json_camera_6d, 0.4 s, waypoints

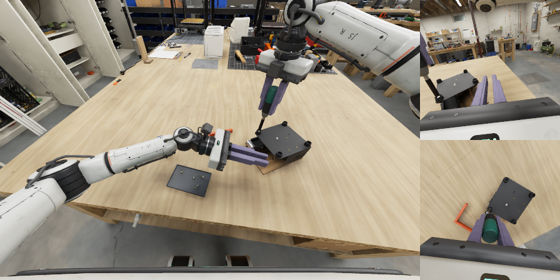R 200 -111 492, 0 67 75, 67 56 -50, 30. L 167 63 442, 97 26 0, -19 74 -65, 14. Base. Head 0 48. Camera 500, 0 -67 -74
{"right": {"position": [0.200, -0.111, 0.492], "rotation": [0.745, -0.498, 0.445, 0.667, 0.555, -0.497], "gripper": 0.030}, "left": {"position": [0.167, 0.063, 0.442], "rotation": [0.169, -0.626, -0.761, -0.193, 0.736, -0.649], "gripper": 0.014}, "base": [0.000, 0.000, 0.000], "head": [-0.002, 0.839]}

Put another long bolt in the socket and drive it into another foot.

{"right": {"position": [0.203, -0.115, 0.462], "rotation": [0.745, -0.498, 0.444, 0.667, 0.556, -0.495], "gripper": 0.000}, "left": {"position": [0.106, 0.076, 0.461], "rotation": [0.528, -0.395, -0.752, -0.292, 0.747, -0.597], "gripper": 0.009}, "base": [0.000, 0.000, 0.000], "head": [-0.001, 0.838]}
